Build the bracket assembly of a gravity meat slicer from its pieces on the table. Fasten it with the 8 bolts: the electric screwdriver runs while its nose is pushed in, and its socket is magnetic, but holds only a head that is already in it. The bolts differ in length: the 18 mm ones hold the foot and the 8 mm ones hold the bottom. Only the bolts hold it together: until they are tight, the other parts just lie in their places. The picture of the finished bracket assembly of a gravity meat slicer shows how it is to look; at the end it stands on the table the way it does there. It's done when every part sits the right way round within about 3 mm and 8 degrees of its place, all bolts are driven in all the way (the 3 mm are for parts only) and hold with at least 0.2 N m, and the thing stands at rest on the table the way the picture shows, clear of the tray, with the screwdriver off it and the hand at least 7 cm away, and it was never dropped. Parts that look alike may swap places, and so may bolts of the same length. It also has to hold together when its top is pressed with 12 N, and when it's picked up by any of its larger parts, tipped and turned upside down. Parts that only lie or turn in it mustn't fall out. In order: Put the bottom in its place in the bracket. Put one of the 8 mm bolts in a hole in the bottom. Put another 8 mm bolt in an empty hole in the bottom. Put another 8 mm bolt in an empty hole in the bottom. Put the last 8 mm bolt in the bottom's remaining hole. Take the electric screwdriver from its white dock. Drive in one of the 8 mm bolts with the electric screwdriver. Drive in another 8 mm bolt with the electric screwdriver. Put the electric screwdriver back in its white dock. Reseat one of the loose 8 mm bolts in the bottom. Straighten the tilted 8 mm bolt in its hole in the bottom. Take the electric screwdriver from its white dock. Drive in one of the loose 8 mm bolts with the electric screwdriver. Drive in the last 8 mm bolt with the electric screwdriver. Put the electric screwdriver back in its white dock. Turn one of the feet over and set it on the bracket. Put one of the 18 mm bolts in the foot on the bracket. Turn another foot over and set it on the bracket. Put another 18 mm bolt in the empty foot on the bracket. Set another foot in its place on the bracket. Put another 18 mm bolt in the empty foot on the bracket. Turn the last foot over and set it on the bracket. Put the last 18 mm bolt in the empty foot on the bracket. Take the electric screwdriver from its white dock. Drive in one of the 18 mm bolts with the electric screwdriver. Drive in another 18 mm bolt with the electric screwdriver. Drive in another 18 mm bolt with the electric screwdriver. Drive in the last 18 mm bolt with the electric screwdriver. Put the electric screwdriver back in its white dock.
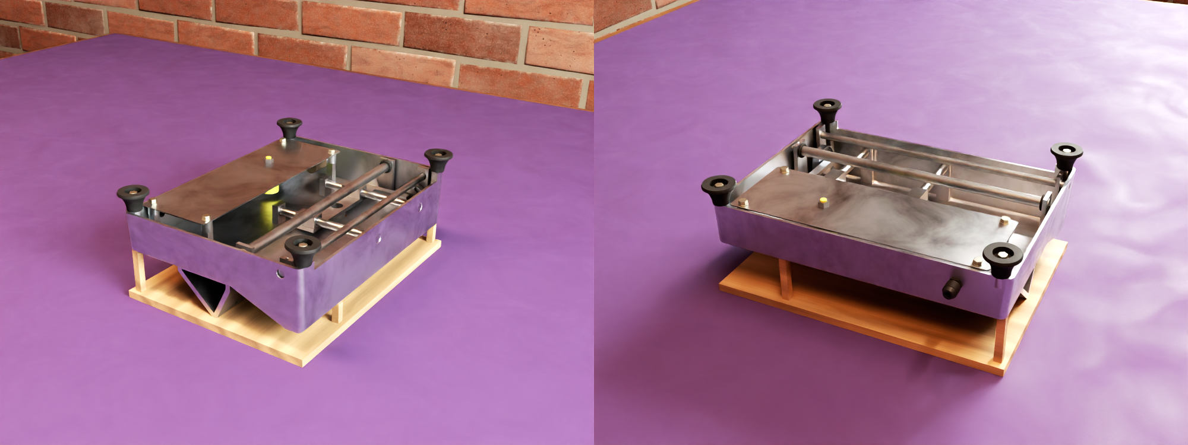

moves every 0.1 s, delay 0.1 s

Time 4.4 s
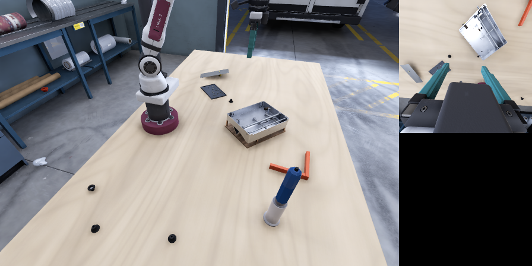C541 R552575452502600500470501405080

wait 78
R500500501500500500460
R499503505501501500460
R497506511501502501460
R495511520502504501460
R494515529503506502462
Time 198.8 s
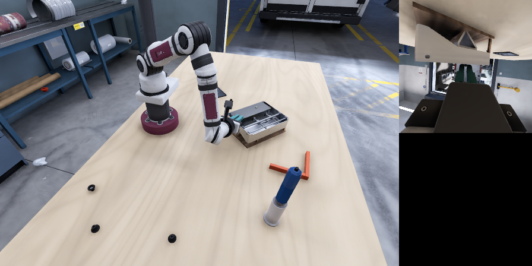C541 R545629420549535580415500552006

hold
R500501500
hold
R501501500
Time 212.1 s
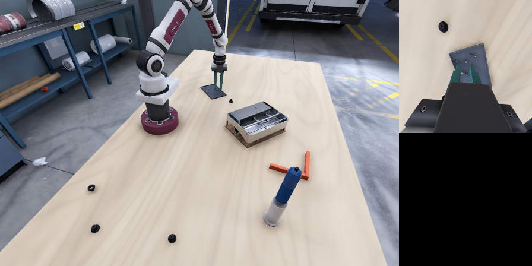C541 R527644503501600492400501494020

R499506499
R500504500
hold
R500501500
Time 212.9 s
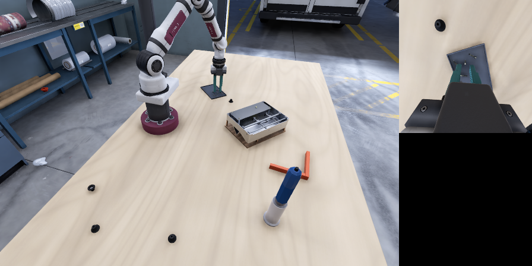C541 R527647503501600493400501494020

hold
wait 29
R500500500501500500500
R499501500503498500500
R499501500504497500500
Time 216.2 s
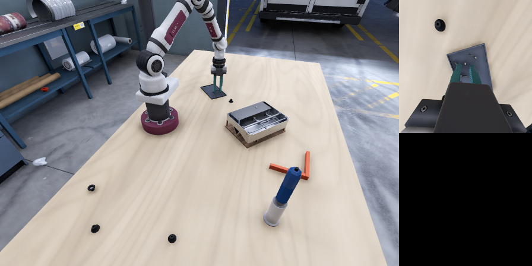C541 R527647503501600494400501494020

R500501499505498500500
R501501500504499500500
R500501500
hold
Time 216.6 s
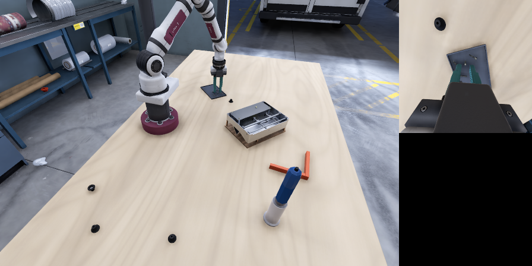C541 R527648503502600499400502492020

hold
hold
R500500500500500500494
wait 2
R500500500500500500496
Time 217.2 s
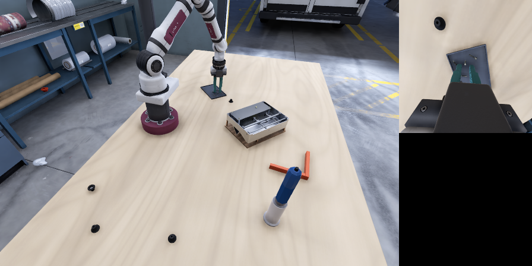C541 R527648503502600500400502491014

hold
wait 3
R500501500
R500502500
hold
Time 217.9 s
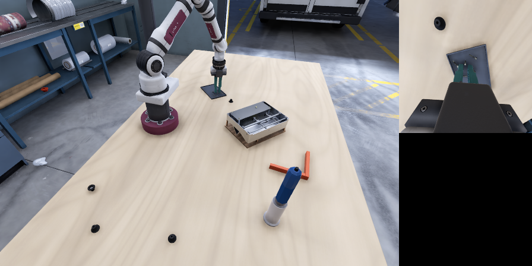C541 R527648503502600500400502491010

R500501500
R500501500
R500501500
R500501500
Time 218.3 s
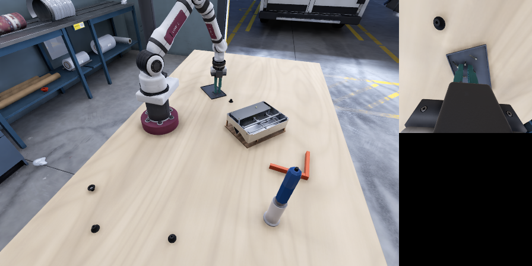C541 R527649503502600500400502491010

R500501500
R500501500
hold
hold
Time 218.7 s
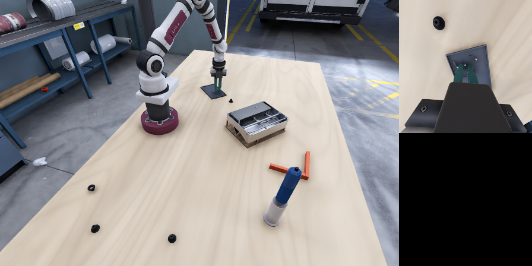C541 R527649503502600500400502491010

hold
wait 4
R500501500
R501501500
hold
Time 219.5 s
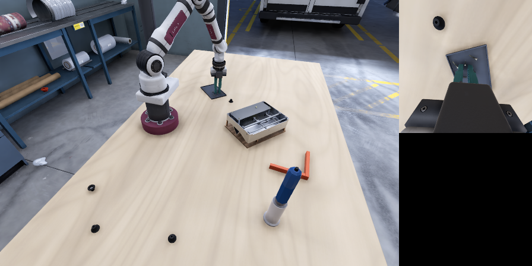C541 R527649503502600500400502491010

hold
hold
R500501500
hold
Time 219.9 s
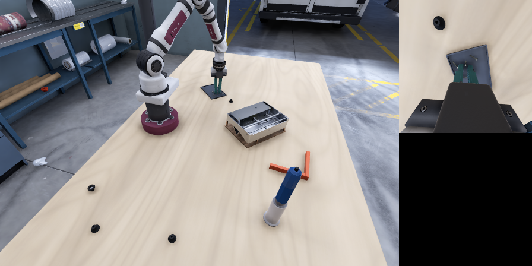C541 R527649503501600500400501491010

hold
hold
hold
hold
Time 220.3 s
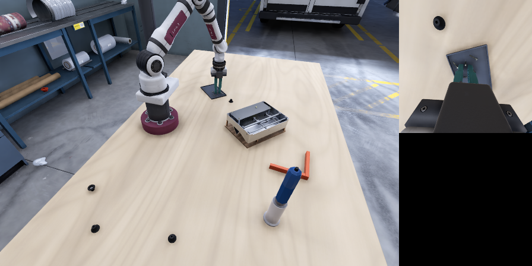C541 R527649503501600500400501491010

hold
hold
hold
R500501500500500500497
hold
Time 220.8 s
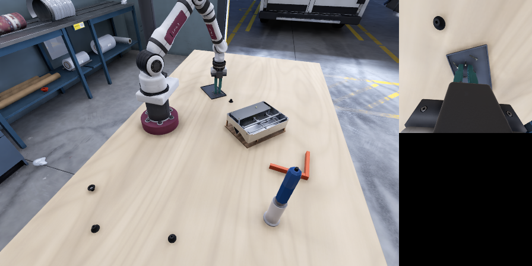C541 R527649503501600500400501491010

hold
R500501500500500500497
hold
hold
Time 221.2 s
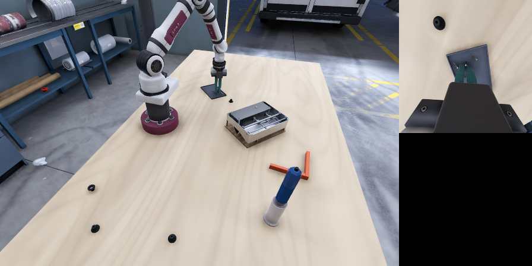C541 R527649503501600500400501491006

R500500500
R500497500
R500494500500500500504
R500492500
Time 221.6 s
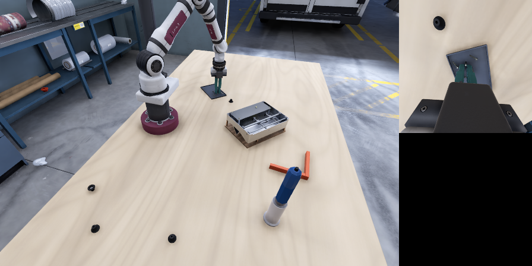C541 R527649503501600500400501491006

R500491500
R500491500
R500492500
R500495500
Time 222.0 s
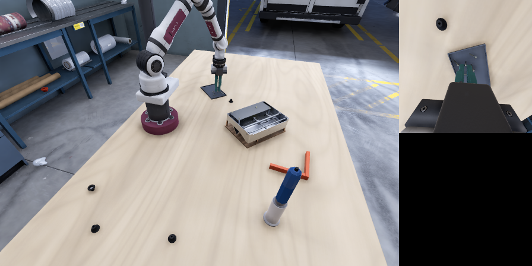C541 R527645503501600500400501491006

hold
hold
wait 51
R500499500
R500491498499498500500
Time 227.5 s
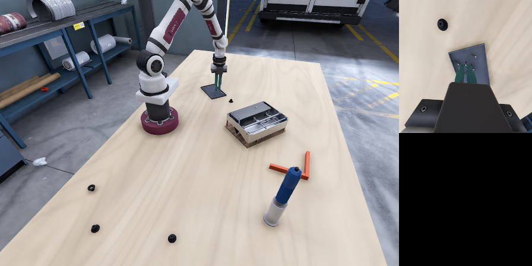C541 R527644503501600500400501491006

R501482497499497500500
R501484493497493500500
R502494489495488501500
R502501487494484501500
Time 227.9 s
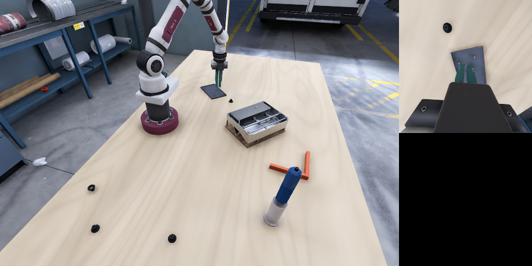C541 R528638500501600496402501481006

R501503486494482501500
R502503485493481501500
R503503485493481501500
R504503485493481501500
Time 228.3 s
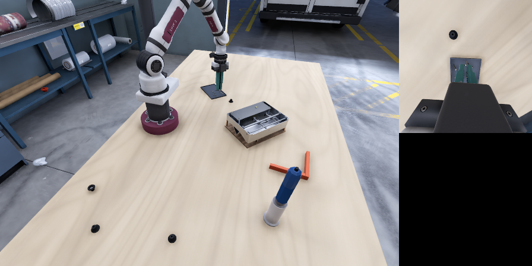C541 R528640495502599488409497459006

R504503484492481502500
R504503483492481502500
R505502483493482502500
R505501484493482502500
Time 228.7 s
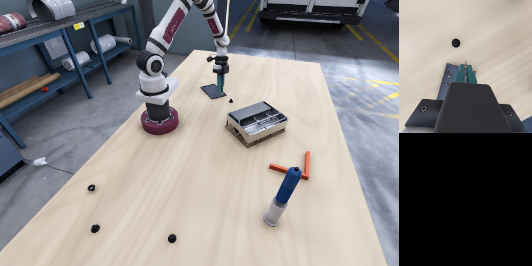C541 R530641488504598479424489436006

R505500485492482503500
R505500485492481503500
R507499485492482503500
R507499485492482504500
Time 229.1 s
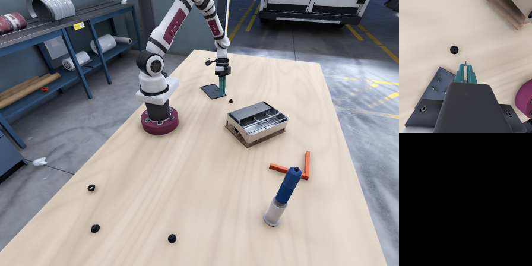C541 R532641482507595470444479420006

R507500485492482504500
R506500485491482504500
R506499486491483504500
R506497486491483505500
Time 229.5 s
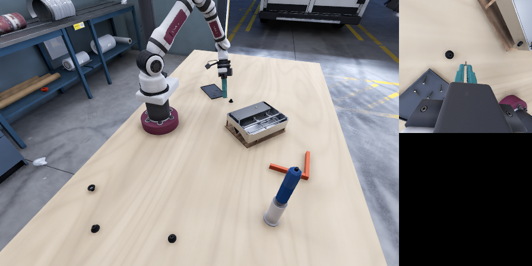C541 R535641475510592461468466411006

R507496486492483505500
R508497486491483505500
R508497487491483505500
R508497488491482505500
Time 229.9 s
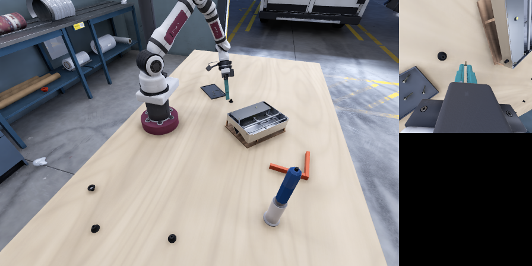C541 R538639469514587452497452412006

R509496488491483506500
R510496488490483506500
R509496489490484506500
R509496490490484506500
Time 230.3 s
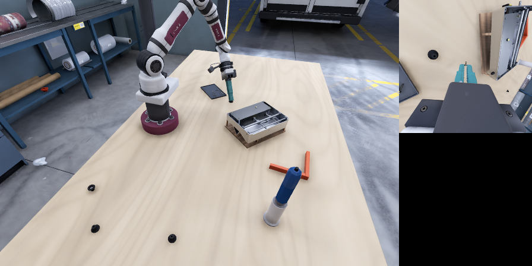C541 R542638464519582446520443420006

R510495490490484506500
R510494489490484506500
R510494489489484507500
R511494489489484507500
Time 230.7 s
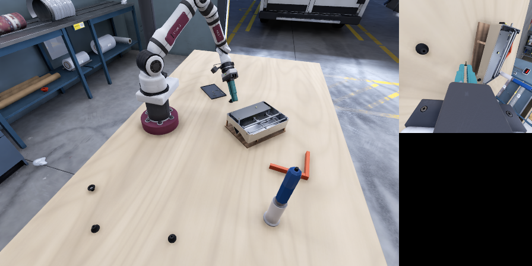C541 R546636459525575439545435439006

R511494490489485507500
R511494491489485507500
R511494492489485507500
R512494492489485507500
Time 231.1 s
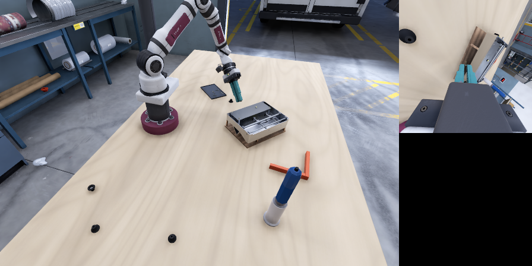C541 R550634456531569435562433458006

R512494493488486507500
R512494494488486507500
R512493494488486508500
R512492494488486508500
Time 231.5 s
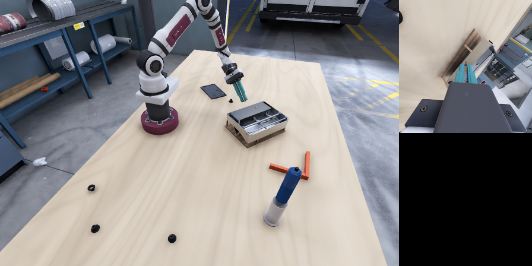C541 R555631453538562431575436484006

R512492494487486507500
R512492495487486507500
R512493497487487508500
R512493498487487508500
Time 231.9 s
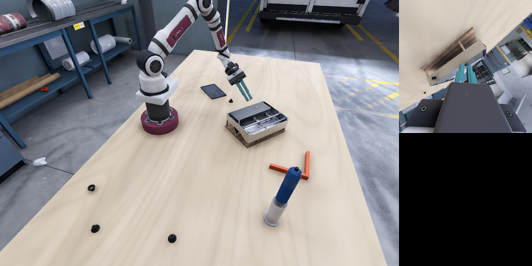C541 R560628450545554429583445511006

R512493499487487508500
R512492500486488507500
R513492500486488507500
R513491500486488507500
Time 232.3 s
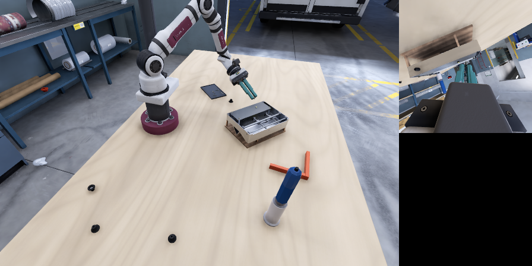C541 R566624450552545428584459536006

R512491500486488508500
R512491501485488508500
R512492502485488507500
R511493502485489507500
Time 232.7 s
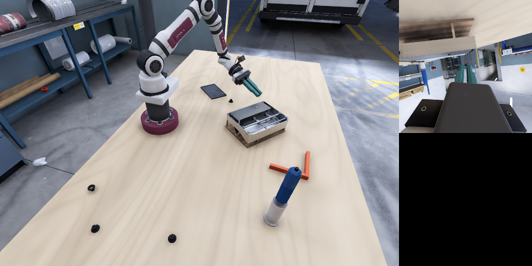C541 R571621450560536429580479556006

R510494501486491506500
R508499501489493505500
R506507501493494503500
R503512501496496502500
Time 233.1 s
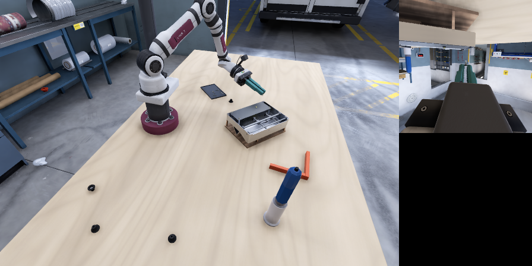C541 R575620450567529431572497569006

R501513500
R501511500
R501508500500500500500
R501505500
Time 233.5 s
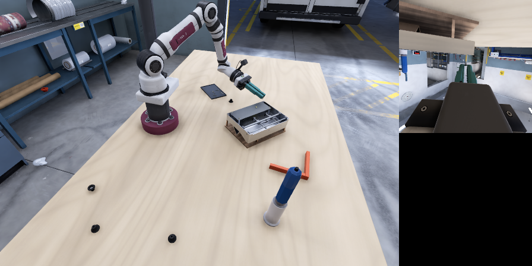C541 R575624450567528432572499570006

R500503500
R500502499
R500502499
R500502499
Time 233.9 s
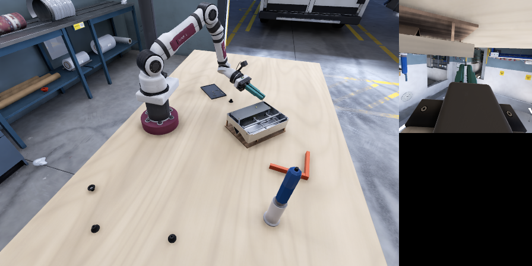C541 R576626450567528431572499570006

hold
R499501500
hold
hold
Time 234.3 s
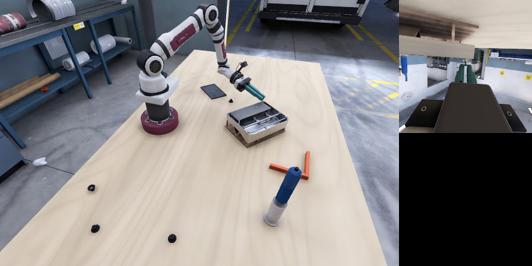C541 R575626450567528431572499570006

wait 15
R500502499
R499503499
R499504498
R499503499
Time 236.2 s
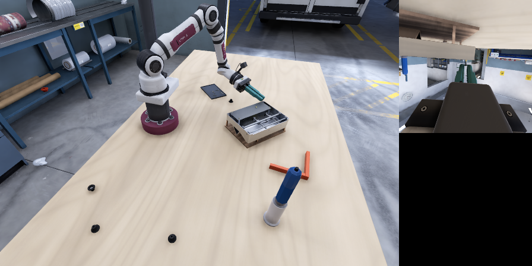C541 R575627450567528431572499570006

R499502499
hold
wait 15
R501500500
hold
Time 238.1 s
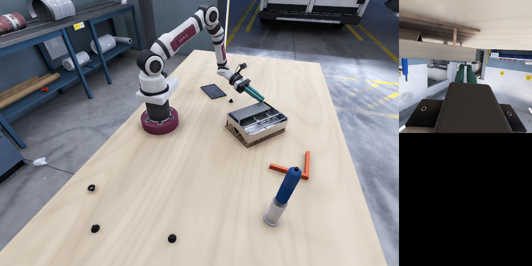C541 R575628449567528431572499570006

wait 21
R500501500
R500502500
R500503500
R500502500
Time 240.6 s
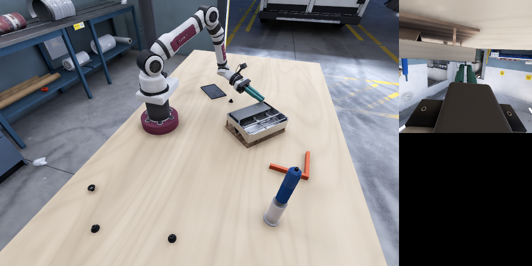C541 R575628449567527431572499570006

hold
hold
R500501500
hold
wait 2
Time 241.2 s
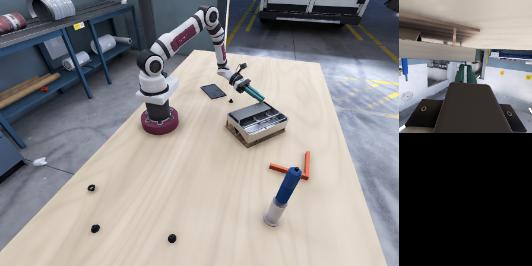C541 R575628449567528431572499570006

hold
hold
hold
hold
R501501500
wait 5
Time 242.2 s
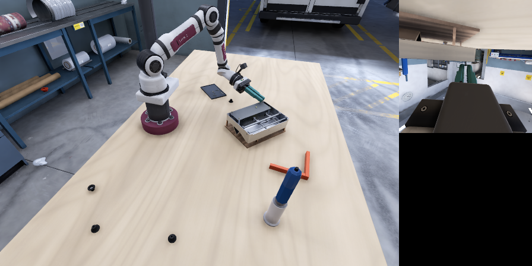C541 R575628449567528431572499570006

hold
hold
hold
hold
hold
